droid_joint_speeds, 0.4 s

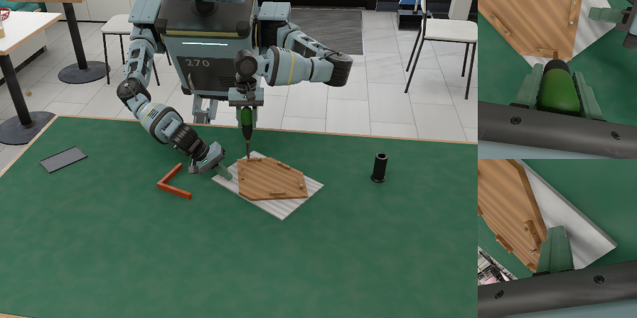R joints 96 -1 -78 56 94 -59 38, 555 152 781, -9 64 -76, 11 -76 -65, 0. L joints 113 48 -74 120 -94 101 77, 458 203 931, 10 2 -99, 11 -99 -1, 36. Torso joints 367. Base. Camera 1769 449 1752, -79 -17 -59, -18 98 -4

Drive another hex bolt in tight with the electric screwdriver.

[0.00, 0.00, 0.00, 0.00, 0.00, 0.00, 0.00, 1.00, 0.00, 0.01, 0.00, 0.00, 0.00, 0.00, -0.01, 0.79, 0.000, 0.000, 0.000, 0.000]
